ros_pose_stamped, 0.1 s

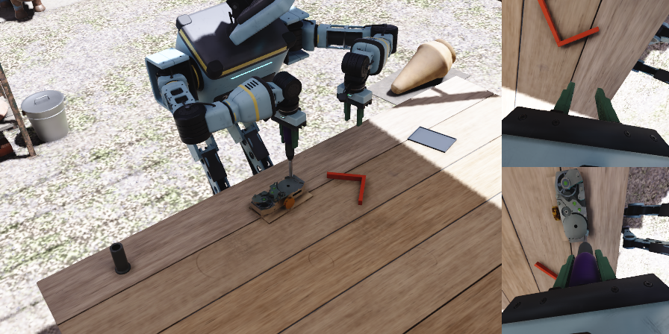R 439 -47 189, 0 0 -100, -99 -17 0, 36. L 472 198 182, 0 0 -100, -99 -16 0, 39. Base. Camera 1668 -934 1288, -68 40 -62, 56 82 -8
right_pose: {position: {x: 0.4391, y: -0.0471, z: 0.1889}, orientation: {x: 0.764, y: -0.645, z: 0.002, w: 0.000}}
right_gripper: {position: 0.0364}
left_pose: {position: {x: 0.4717, y: 0.1984, z: 0.1819}, orientation: {x: 0.761, y: -0.648, z: -0.001, w: 0.001}}
left_gripper: {position: 0.0392}
base: {forward: 0.0000, left: 0.0000, turn_left: 0.000}

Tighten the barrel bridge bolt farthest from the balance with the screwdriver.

right_pose: {position: {x: 0.4390, y: -0.0478, z: 0.1845}, orientation: {x: 0.764, y: -0.645, z: 0.002, w: 0.004}}
right_gripper: {position: 0.0265}
left_pose: {position: {x: 0.4722, y: 0.1982, z: 0.1817}, orientation: {x: 0.761, y: -0.648, z: -0.002, w: 0.001}}
